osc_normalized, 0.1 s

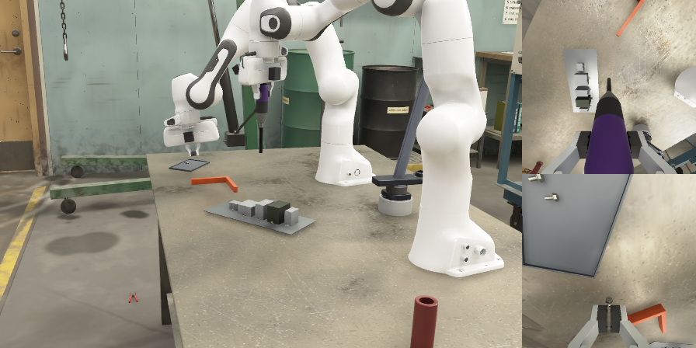R 546 -547 834, -12 15 -98, -95 28 16, 3. L 383 -156 1103, 1 0 -100, -75 -66 0, 37. Camera 793 1524 1346, -23 -93 -27, -97 23 1

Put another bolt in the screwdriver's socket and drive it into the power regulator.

[-0.027, 0.095, 0.023, 0.037, 0.087, -0.146, 0.85, 0.000, 0.000, 0.000, 0.000, 0.000, 0.000, 1.00]
